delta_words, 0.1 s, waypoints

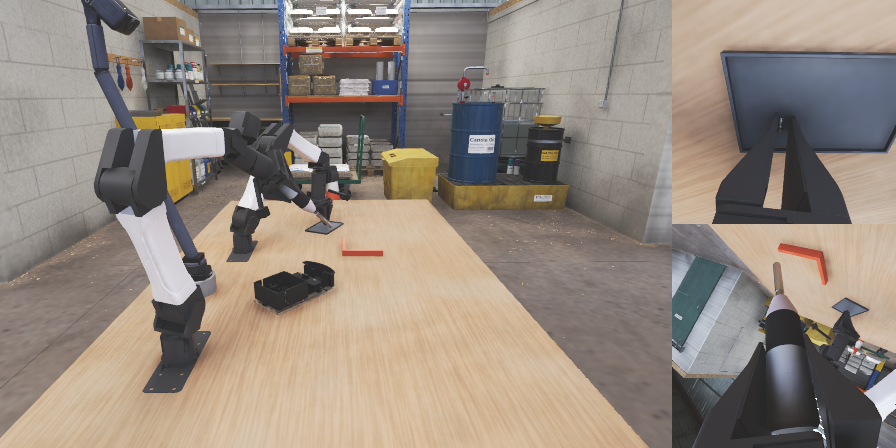R -109 243 1028, 58 50 65, -77 60 22, 36. L -41 482 1590, -4 100 1, -60 -1 -80, 12. Camera 498, 0 30 96, 100 1 0

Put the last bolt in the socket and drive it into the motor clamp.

R right 0 tipaway 0 close 10 L tipaway 1 close 1
